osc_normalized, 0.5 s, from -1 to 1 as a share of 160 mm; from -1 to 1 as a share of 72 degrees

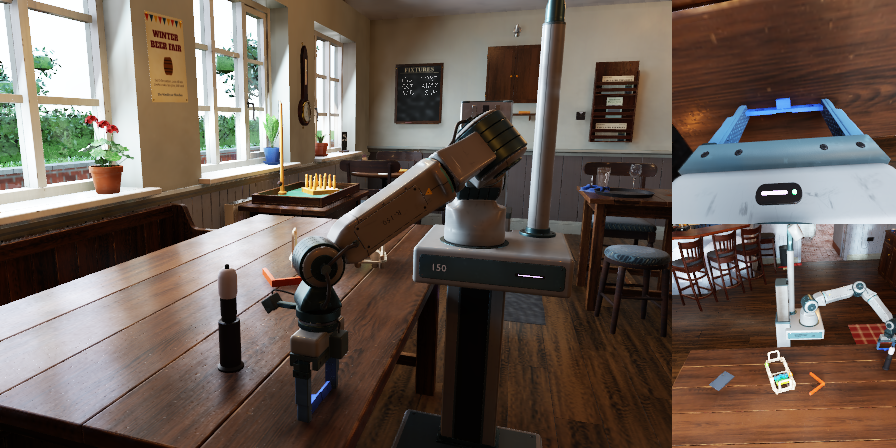R 636 -184 14, 0 0 -100, -100 3 0, 98. Base. Camera 1333 97 444, -92 -33 -19, -34 94 0

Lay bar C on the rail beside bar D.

[-0.002, -0.003, 0.031, 0.000, 0.000, 0.000, -0.71, 0.000, 0.000, 0.000]
